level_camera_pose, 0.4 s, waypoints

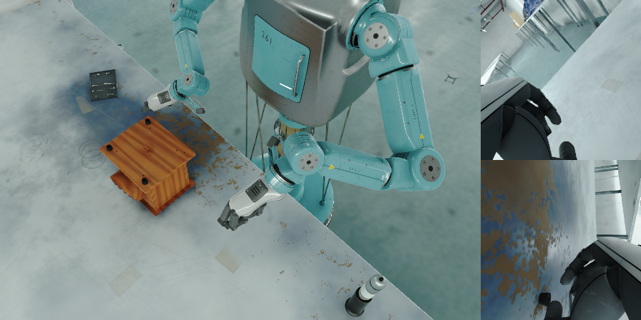R -285 1018 985, -33 75 57, -89 -4 -46, 15, tips 17 26 106, 17 68 108, 6 44 74. L 6 804 422, -13 99 -9, 83 16 53, 15, tips 17 -26 106, 18 -68 108, 6 -44 74. Base. Camera 1042, 1 80 59, 100 -1 0
R429755496467575557411496454015t500500500i500500500m500500500 L502701355487599491583516553015t500500500i500500500m500500500 B500500500

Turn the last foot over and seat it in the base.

R426761500467575557412496454014i500499499 L502701355486599491583516553016i500501500
